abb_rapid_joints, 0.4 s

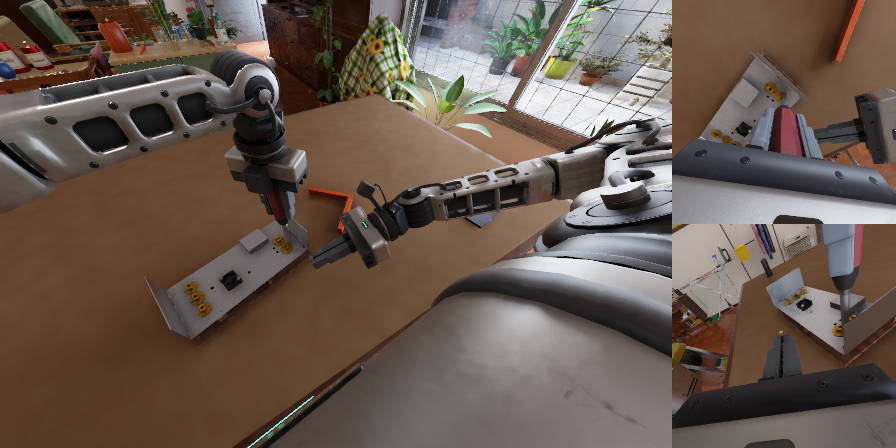R joints 36 80 -75 124 -18 29 -105, 306 -133 92, 17 94 -29, 96 -22 -15, 2. L joints 94 -7 -91 75 -86 90 32, 406 -114 152, 0 0 -100, -76 -65 0, 28. Torso joints 347. Base. Head -33 50. Camera 104 -42 456, 54 -35 -76, -55 -84 0
T_ROB_R: MoveAbsJ [35.5,80.4,-75.0,124.3,-18.4,28.8,-104.7], vmax, fine, tool0;
T_ROB_R: g_MoveTo 1.6;
T_ROB_L: MoveAbsJ [93.9,-6.6,-91.1,74.5,-85.8,89.5,31.8], vmax, fine, tool0;
T_ROB_L: g_MoveTo 28.3;
Set_torso [347.4];
Set_base [0.0,0.0,0.0];
Set_head [-33.1,49.9];

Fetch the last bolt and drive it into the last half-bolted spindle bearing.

T_ROB_R: MoveAbsJ [36.4,74.6,-76.8,124.4,-16.1,24.9,-116.2], vmax, fine, tool0;
T_ROB_R: g_MoveTo 0.2;
T_ROB_L: MoveAbsJ [93.3,-6.6,-91.6,74.5,-86.2,88.9,31.7], vmax, fine, tool0;
T_ROB_L: g_MoveTo 0.1;
Set_head [-33.0,49.9];
